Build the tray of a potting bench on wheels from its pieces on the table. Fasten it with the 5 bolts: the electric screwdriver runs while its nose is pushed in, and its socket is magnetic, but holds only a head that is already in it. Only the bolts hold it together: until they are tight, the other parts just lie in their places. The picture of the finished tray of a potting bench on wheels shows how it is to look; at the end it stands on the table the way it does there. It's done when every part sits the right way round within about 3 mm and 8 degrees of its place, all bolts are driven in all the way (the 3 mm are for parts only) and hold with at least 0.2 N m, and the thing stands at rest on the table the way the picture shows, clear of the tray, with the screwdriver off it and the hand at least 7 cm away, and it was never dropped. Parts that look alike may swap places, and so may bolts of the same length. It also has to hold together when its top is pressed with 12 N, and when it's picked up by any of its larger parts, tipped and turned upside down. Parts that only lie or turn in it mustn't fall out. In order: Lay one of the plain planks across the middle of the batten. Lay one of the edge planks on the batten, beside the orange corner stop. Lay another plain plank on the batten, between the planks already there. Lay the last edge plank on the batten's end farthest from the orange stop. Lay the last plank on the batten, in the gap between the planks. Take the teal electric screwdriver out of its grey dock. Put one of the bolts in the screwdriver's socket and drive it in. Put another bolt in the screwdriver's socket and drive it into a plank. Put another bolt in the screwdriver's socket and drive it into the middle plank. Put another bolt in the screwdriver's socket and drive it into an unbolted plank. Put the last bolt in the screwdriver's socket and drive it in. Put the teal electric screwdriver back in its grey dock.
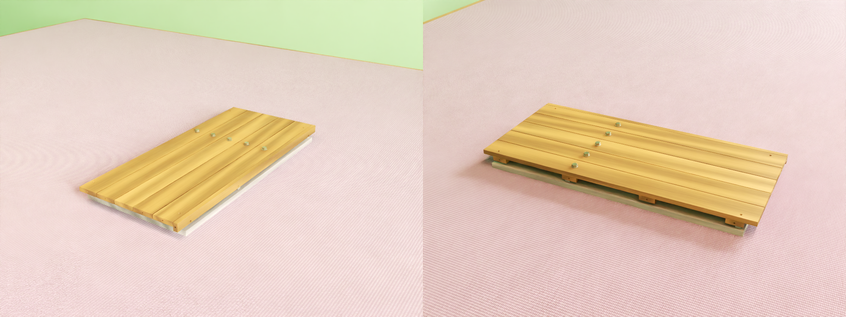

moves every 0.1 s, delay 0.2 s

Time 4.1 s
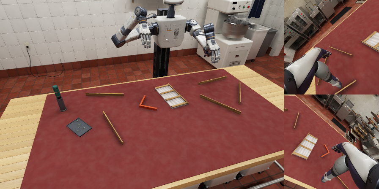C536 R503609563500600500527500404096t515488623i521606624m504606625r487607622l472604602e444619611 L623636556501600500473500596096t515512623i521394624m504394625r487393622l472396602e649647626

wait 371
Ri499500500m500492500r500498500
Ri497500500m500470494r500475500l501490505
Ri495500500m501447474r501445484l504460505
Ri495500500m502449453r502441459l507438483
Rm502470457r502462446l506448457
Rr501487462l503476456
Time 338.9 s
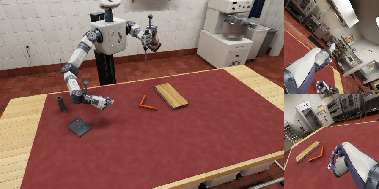C536 R445676478561544565574496433000t518541606i519554607m506545563r490543556l478542551e359652534 L488583515420502440440499580000t565405579i522454578m505456578r488456578l470448580e521636626

R531494526513490493500 L500500501501500500500
R532492527513489494500
R534492527514489494500i500496498
R536493528514489494500e534506501
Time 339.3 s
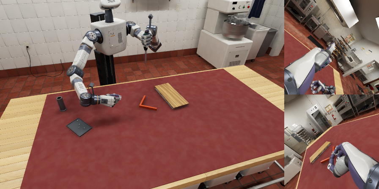C536 R456673487555527579582497443000t519541606i519554607m506545563r490543556l478542551e369656533 L488583515420502440440498580000t565405579i522454578m505456578r488456578l470448580e522635626

R536494529514489495500t500504498
R536492529513489495500 L500499500
R537492531513490496500
R539491531513491496500
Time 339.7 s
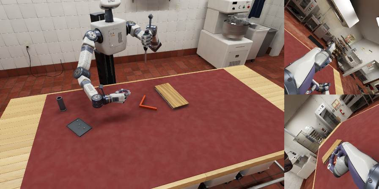C536 R469669498544507590590500456000t519541606i519554607m506545563r490543556l478542551e382659533 L488583515420502440440498580000t565405579i522454578m505456578r488456578l470448580e522635627

R541490530512491497500
R541490532510492498500
R538491533509493499500e524505508
R531492530507495499500
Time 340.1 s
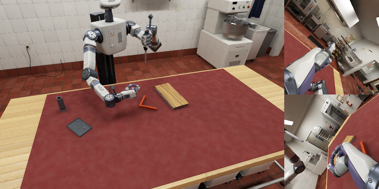C536 R484665510532489594595501468000t519541606i519554607m506545563r490543556l478542551e395662536 L488583515420502440440498580000t565405579i522454578m505456578r488456578l470448580e522635627

R525492525505497499500
R519494518503499500500
R515496513
R509498506500500500500
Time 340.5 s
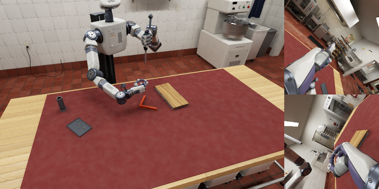C536 R497661522524479595597503476000t519541606i519554607m506545563r490543556l478542551e404664539 L488583515420502440440498580000t565405579i522454578m505456578r488456578l470448580e522635627

hold
R500500500
hold
hold
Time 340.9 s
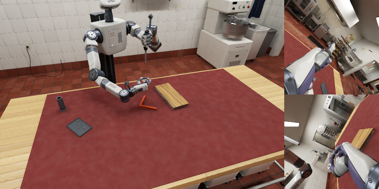C536 R501660525524478595597503476000t519541606i519554607m506545563r490543556l478542551e406665540 L488583515420502440440498580000t565405579i522454578m505456578r488456578l470448580e522635627

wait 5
Ri501497498
hold
hold
hold
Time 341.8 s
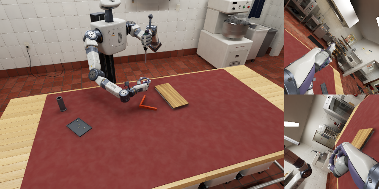C536 R501660525524478595597503476000t519541606i519554607m506545563r490543556l478542551e405665540 L488583515420502440440498580000t565405579i522454578m505456578r488456578l470448580e522635627

hold
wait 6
Rt501504497
hold
hold
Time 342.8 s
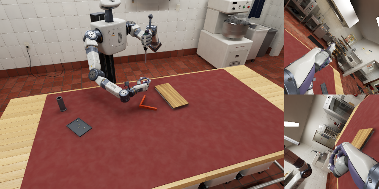C536 R501660525524478595597503476000t519541606i519554607m506545563r490543556l478542551e405665540 L488583515420502440440498580000t565405579i522454578m505456578r488456578l470448580e522635627

Ri500497499
hold
hold
hold
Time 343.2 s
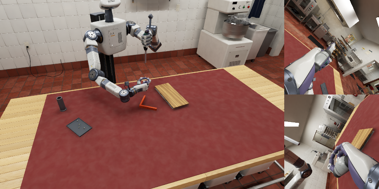C536 R501660525524478595597503476000t519541605i519554607m506545563r490543556l478542551e405665540 L488583515420502440440498580000t565405579i522454578m505456578r488456578l470448580e522635627

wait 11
L500501501
R500500500502502497500 L500505502500501499500
R500500500503504495500 L499511503500503499500
R500501501504506493500 L498519503500506500500
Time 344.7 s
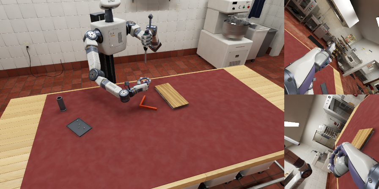C536 R501660525524478595597503476000t519541605i519554607m506545563r490543556l478542551e405665540 L488583515420502440440498580000t565405579i522454578m505456578r488456578l470448580e522635627

R500500500503506493500 L498525504500509500500
R501501501503506493500 L498530504501513500500
R501500501503505494500 L499532505501515499500
R500501501 L498532505500516499500
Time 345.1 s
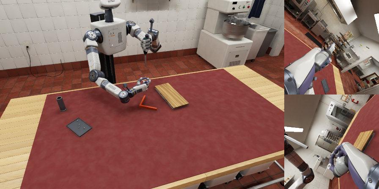C536 R501660525529471591595495469000t519541605i519554607m506545563r490543556l478542551e404668543 L487591517415502448448498585000t565405579i522454578m505456578r488456578l470448580e522640629

R499500500501502499500 L497530506500515500500
L497527504500512500500
R500500500 L498524503500508499500
L499518501
